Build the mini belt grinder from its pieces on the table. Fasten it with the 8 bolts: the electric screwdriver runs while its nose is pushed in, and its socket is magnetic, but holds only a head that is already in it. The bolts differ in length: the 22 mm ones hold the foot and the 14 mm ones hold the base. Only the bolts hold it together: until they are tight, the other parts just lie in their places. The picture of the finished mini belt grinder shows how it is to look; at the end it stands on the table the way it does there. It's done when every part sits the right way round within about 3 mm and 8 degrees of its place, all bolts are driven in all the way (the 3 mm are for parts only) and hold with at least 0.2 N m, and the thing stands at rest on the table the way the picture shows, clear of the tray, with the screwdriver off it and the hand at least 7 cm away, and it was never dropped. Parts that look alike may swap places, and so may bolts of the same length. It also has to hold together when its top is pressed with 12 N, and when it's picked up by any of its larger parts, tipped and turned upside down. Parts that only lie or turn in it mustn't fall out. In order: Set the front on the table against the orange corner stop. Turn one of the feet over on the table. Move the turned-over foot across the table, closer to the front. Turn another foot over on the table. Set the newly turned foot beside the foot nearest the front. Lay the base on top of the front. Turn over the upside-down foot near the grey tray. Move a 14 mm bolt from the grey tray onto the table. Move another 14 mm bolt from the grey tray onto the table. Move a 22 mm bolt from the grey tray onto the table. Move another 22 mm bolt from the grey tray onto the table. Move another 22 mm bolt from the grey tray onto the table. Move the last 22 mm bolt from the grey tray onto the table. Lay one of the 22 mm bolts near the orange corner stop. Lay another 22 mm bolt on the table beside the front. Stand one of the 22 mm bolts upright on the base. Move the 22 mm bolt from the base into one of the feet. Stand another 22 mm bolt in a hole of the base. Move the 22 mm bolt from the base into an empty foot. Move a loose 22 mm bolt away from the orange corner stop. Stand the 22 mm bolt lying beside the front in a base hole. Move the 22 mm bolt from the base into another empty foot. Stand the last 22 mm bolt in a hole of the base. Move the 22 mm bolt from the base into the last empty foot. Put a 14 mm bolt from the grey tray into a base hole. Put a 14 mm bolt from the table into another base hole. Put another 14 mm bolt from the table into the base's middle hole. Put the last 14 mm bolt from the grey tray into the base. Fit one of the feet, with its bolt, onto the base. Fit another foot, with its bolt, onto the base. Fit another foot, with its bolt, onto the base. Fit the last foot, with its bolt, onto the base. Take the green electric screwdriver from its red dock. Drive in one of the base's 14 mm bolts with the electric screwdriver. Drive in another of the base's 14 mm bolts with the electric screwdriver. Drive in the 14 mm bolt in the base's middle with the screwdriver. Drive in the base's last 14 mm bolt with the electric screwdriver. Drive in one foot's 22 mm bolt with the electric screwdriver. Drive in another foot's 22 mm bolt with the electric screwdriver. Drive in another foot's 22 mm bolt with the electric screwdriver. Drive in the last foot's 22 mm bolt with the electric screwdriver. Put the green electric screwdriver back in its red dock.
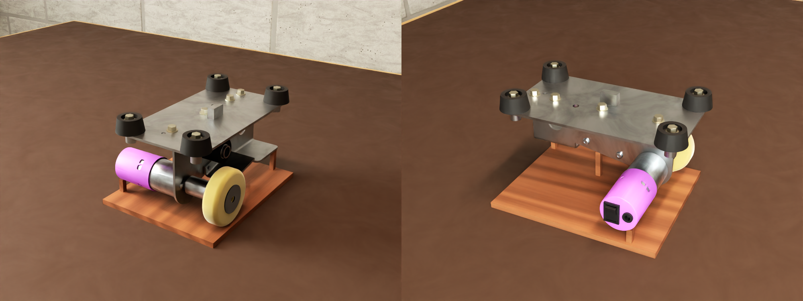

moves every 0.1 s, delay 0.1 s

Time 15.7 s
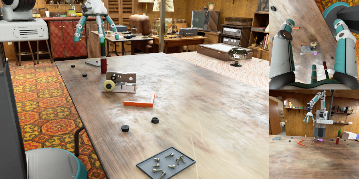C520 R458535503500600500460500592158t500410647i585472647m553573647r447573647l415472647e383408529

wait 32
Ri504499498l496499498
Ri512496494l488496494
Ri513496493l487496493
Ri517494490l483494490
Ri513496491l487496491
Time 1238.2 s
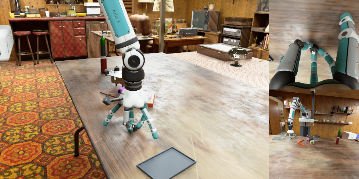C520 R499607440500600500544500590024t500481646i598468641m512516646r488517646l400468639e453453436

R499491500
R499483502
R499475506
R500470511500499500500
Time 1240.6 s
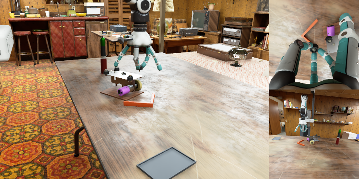C520 R504566505499600500527500596023t500482646i598468641m512516646r488516646l402468641e435440464

R505501536500497499500
R504504535501497499500
R503510534501497500500
R501516530
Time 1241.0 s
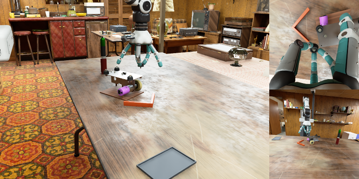C520 R506567521500600500523500597023t500482646i598468641m512516646r488516646l402468641e436448472

R501521520500498500500
R500520511
R500516504
R499511500
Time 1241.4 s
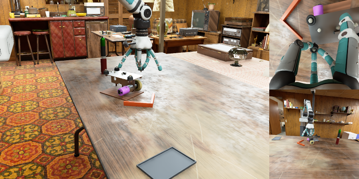C520 R507575531499600499520501598023t500482646i598468641m512516646r488516646l402468641e439458478

hold
hold
hold
R499499499501500500500
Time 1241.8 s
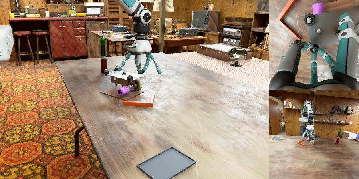C520 R507578531499600500520500598023t500482646i598468641m512516646r488516646l402468641e439460479

hold
hold
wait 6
R499500498
R499503498m499497499
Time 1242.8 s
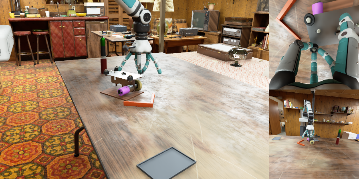C520 R506578532499600501520500598023t500482646i598468641m512516646r488516646l402468641e439460478

R499504498
R500504499r502498499
R500504499m498498499
R500503499
